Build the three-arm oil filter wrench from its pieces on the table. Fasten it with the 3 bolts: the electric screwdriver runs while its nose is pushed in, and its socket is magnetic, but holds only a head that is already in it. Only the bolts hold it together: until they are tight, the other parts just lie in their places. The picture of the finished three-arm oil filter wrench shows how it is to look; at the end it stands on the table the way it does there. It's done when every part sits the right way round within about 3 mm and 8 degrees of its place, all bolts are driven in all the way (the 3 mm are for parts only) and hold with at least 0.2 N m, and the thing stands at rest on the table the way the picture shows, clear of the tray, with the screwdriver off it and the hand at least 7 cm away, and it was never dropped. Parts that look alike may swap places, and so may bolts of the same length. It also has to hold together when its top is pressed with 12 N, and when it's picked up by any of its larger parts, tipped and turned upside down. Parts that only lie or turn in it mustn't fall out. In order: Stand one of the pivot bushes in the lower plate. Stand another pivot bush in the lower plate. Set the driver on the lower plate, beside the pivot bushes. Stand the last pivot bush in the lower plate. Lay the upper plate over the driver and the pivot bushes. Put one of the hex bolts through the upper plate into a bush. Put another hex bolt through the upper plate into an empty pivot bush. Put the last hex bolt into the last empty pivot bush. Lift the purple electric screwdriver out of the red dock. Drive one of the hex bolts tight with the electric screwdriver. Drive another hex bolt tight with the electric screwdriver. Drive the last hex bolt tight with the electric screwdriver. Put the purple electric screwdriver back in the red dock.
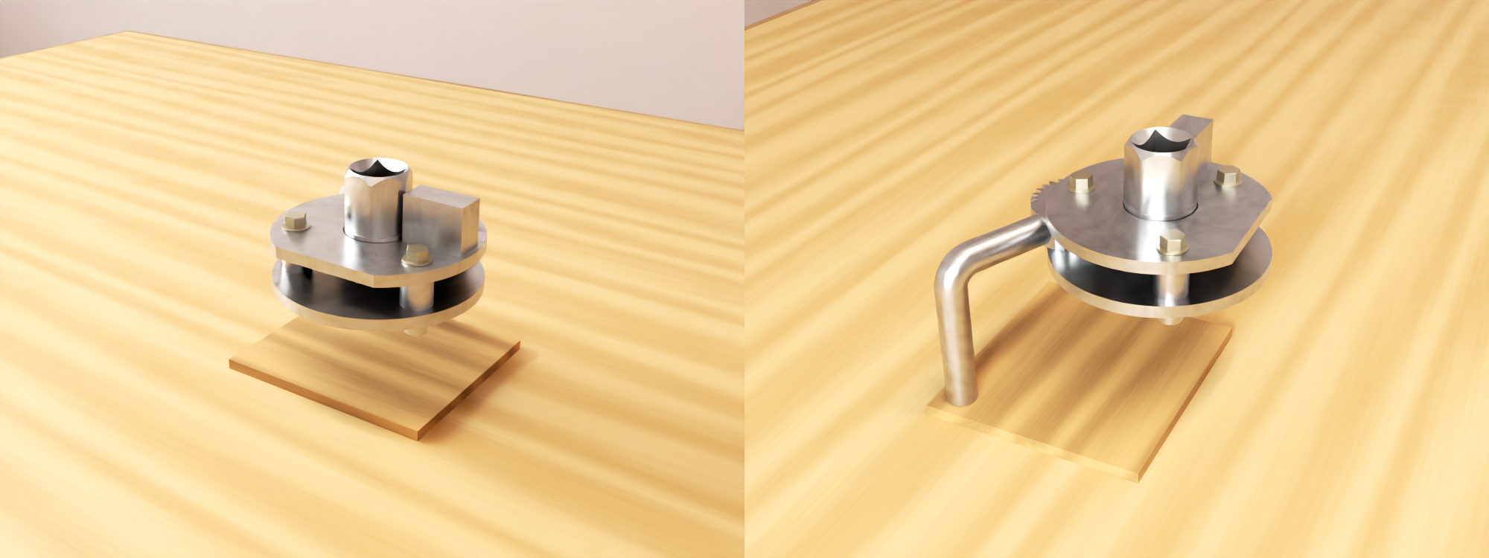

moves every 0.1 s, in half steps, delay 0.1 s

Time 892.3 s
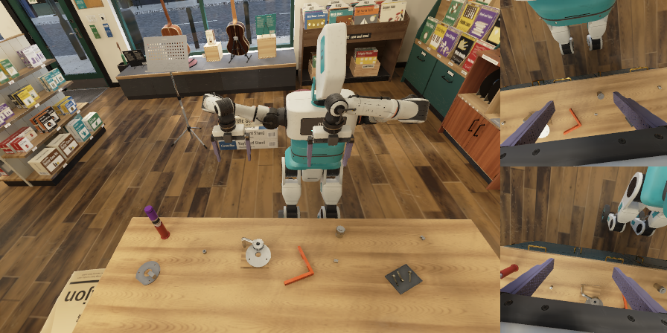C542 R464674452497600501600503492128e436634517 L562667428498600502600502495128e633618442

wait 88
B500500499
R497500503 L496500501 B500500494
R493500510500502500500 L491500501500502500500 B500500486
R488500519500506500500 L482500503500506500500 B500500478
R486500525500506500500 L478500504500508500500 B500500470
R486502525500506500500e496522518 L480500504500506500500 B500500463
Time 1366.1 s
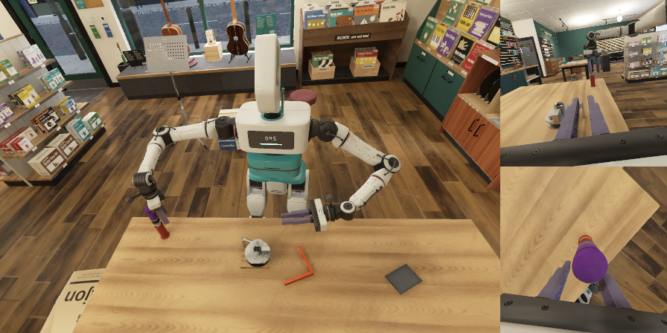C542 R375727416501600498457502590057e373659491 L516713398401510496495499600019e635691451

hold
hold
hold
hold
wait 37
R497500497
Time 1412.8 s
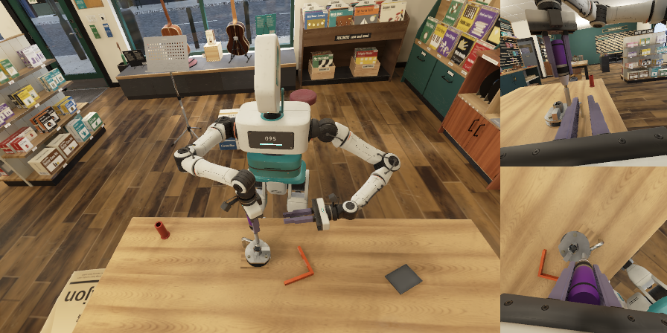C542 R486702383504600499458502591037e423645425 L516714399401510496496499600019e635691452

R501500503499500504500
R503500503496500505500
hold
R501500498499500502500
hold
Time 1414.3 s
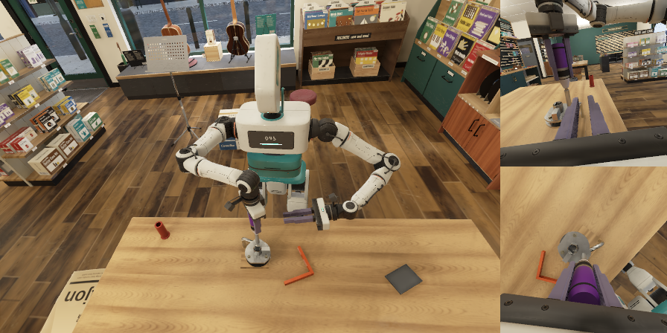C542 R487704384501600497458503591037e424645425 L516713399401510496496499600019e635691452

hold
hold
hold
hold
hold
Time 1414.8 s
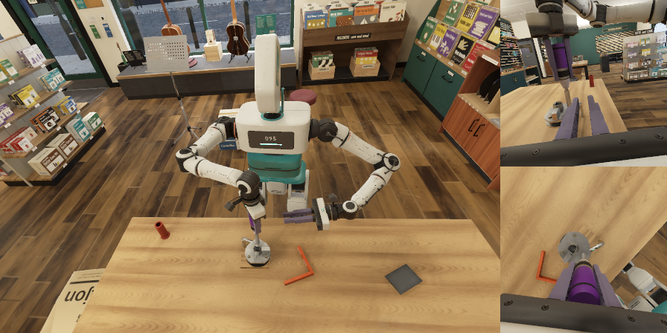C542 R487704384501600497458503590037e424645425 L516714399401510496496499600019e635691452

R501516498
hold
R498516499
R498516499
hold
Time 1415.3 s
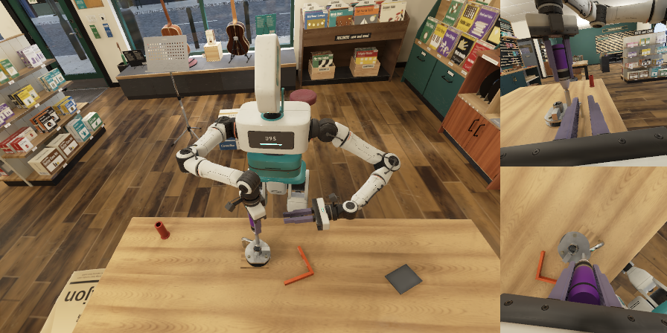C542 R487705384501600497458503591037e424646425 L516713399401510496496499600019e635691452

hold
R500516500
hold
R498516499
hold
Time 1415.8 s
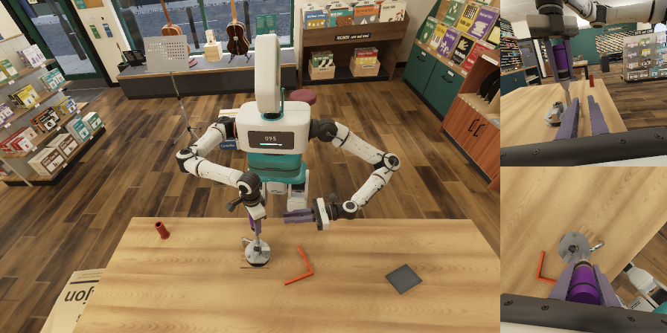C542 R487705384501600497458503590037e424646425 L516713399401510496496499600019e635691452

hold
hold
R500516500
hold
R498516499
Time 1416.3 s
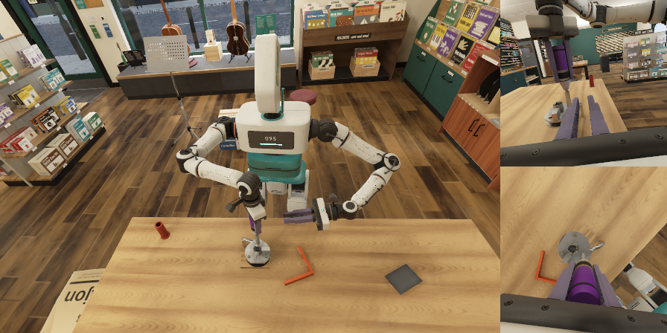C542 R487705384501600497457503590037e424646425 L516713399401510496496499600019e635691452

hold
hold
hold
hold
Re499518497
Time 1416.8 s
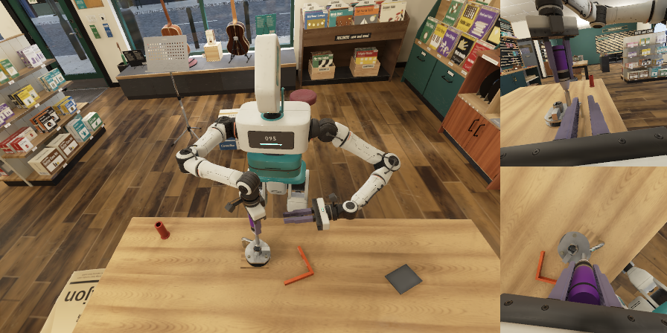C542 R487705384501600498458503591037e424646425 L516713399401510496496499600019e635691452

hold
hold
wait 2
R498514499
R498496499
R498474499
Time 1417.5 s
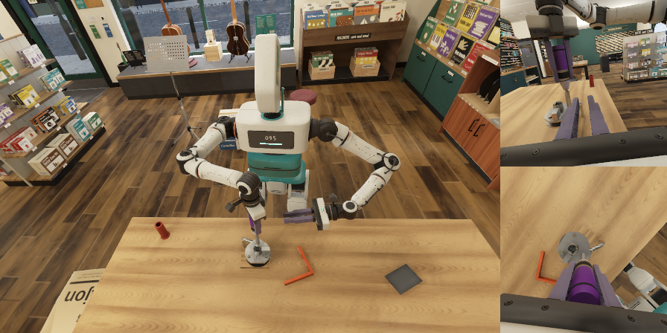C542 R487705384501600498458503591037e424647424 L516714399401510496496499600019e635691452

R500464500
R499458502
R488456505
R468452507
R439454514e452472527
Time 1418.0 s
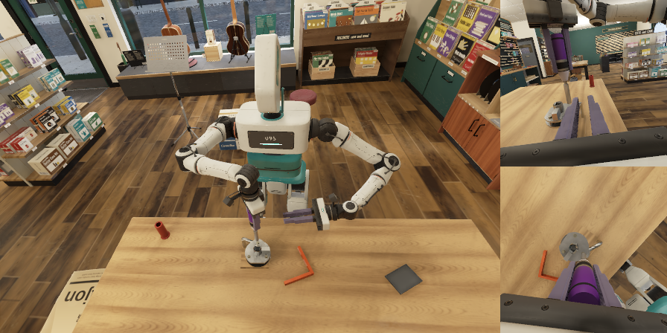C542 R486697384500600497458503590037e424643425 L516713399401510496496498600019e635691452

R414460521e430468541
R402472524
R398480524
R396488524
R396494524
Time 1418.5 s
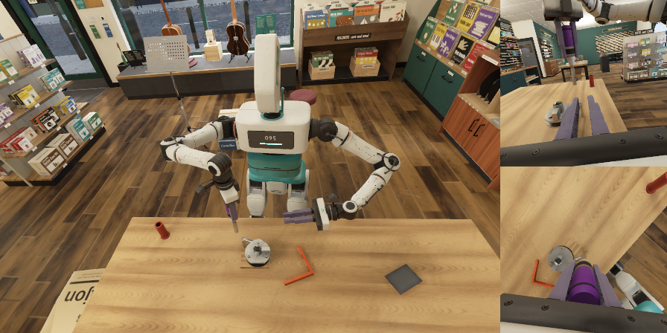C542 R463688389501600497458503591037e406638436 L516714399401510496496498600019e635691452

R396498524
R395498526e444500564
R395498526e449490570
R395496526
R395498526
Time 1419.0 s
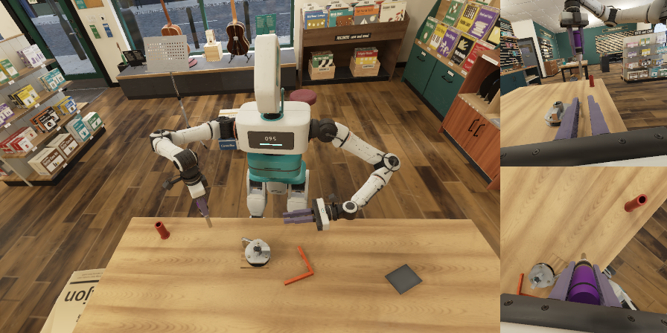C542 R431687397501600497457503590037e386640457 L516713399401510496496499600019e635691452

R396504524
R396504524
R395504526
R399504522
R404508520
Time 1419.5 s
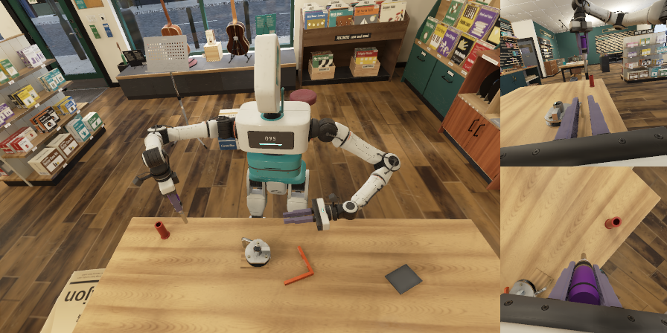C542 R401689404501600497458503590037e378645473 L516714399401510496496498600019e635691452

R403514522e487508540
R400522523
R401526521
R408532519
R431538514
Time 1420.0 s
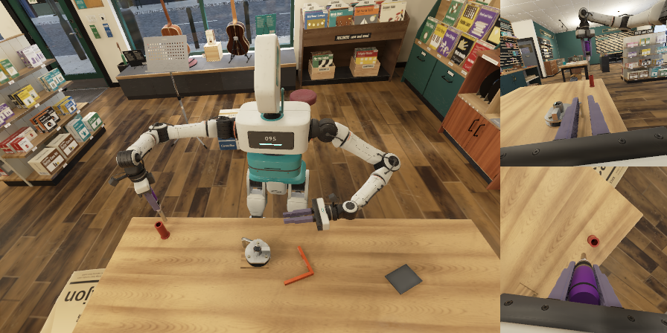C542 R374695410501600497458503590037e375649482 L516714399401510496496498600019e635691452

R458544508
R480530502
R496510499
hold
R502498501
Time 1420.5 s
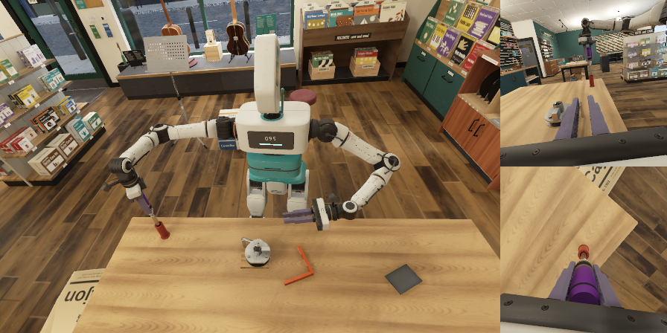C542 R366703411501600497458503591037e374651484 L516714399401510496496498600019e635691452

hold
hold
hold
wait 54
R501500498
R503510499
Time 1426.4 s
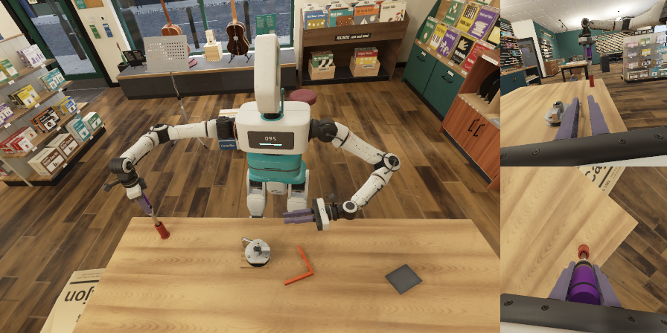C542 R366703411501600497458503591037e374651484 L516714399401510496496498600019e635691452

R503536499
R502558501
R499566502
R499562502
R500544500
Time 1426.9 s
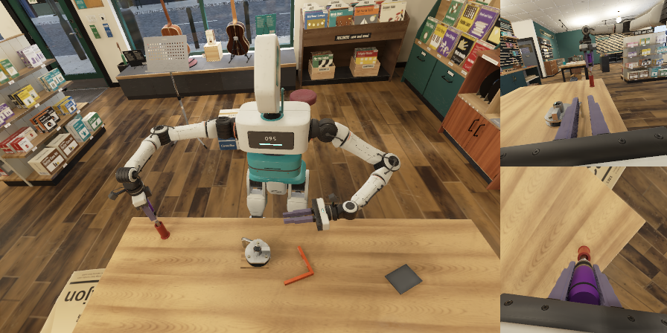C542 R366718411501600498458503591037e374655485 L516714399401510496496498600019e635691452

R500526500
R500512500
R500504500
hold
hold
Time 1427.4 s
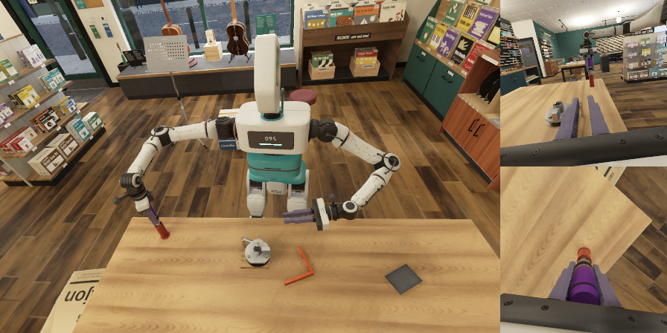C542 R366723411501600497458503591037e374655485 L516714399401510496496498600019e635691452

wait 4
R500498500
R499502502
R499506502
R499506502
R502508501
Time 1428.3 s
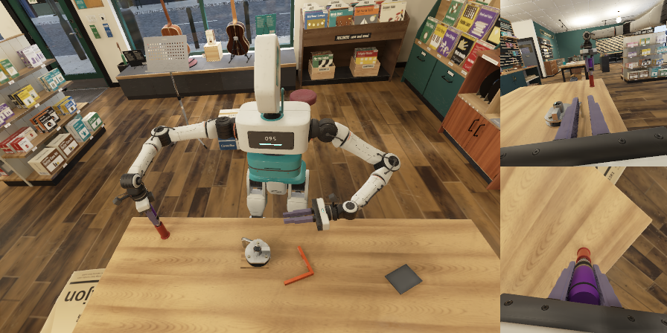C542 R366724411501600497458503591037e374656486 L516714399401510496496498600019e635691452

R502510501
R501508498
R500504500
R500502500
hold
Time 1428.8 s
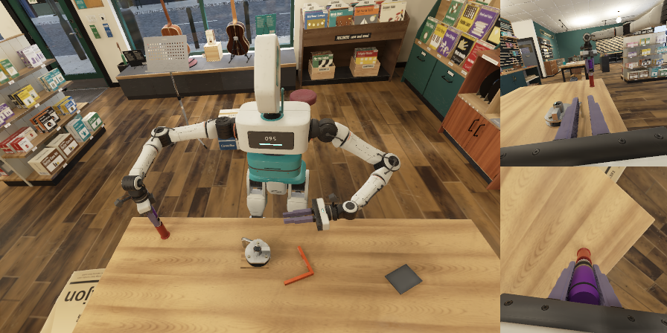C542 R366727411501600497458503591037e374656486 L516714399401510496496498600019e635691452

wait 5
R502498501500500500521
hold
hold
R500500500
hold
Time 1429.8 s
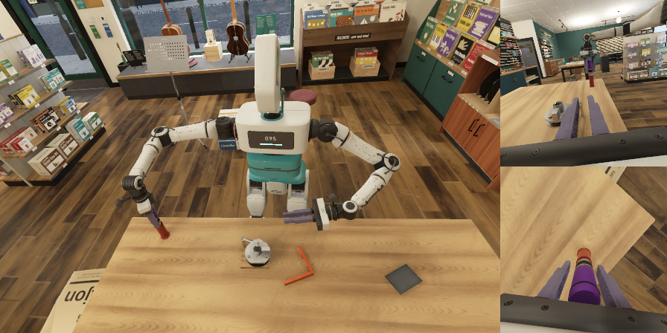C542 R366727411501600497458503590058e374656486 L516714399401510496496499600019e635691452

hold
hold
hold
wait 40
R511500506
R523500514
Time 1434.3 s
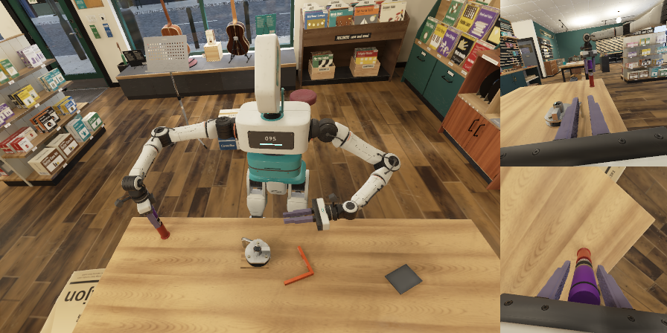C542 R366727411501600497458503591058e374656485 L516714399401510496496498600019e635691452

R534502519
R543502522
R551498525
R557490526
R552486527
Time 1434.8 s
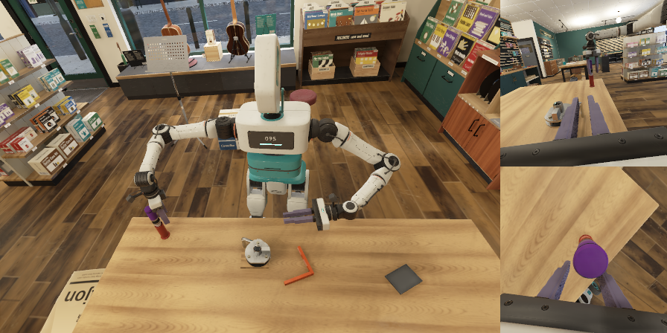C542 R379726418500600497458503591058e373657493 L516714399401510496496498600019e635691452

R541484523
R525488514
hold
R502498501
R500500500
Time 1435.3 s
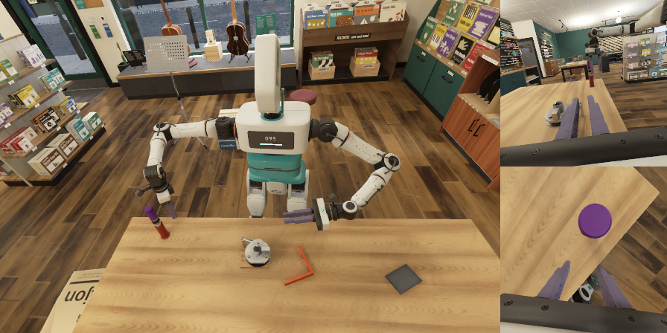C542 R385724421501600497458503591058e373656495 L516714399401510496496498600019e635691452

hold
hold
hold
hold
hold
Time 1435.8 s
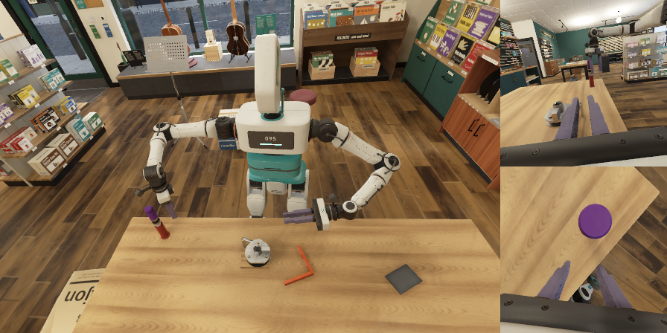C542 R385724421501600497458503591058e373656495 L516714399401510496496499600019e635691452

hold
hold
hold
hold
hold
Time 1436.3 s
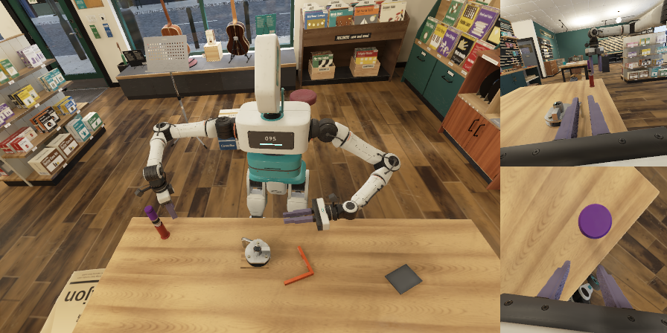C542 R385724421501600497458503591058e373656495 L516714399401510496496498600019e635691452

done
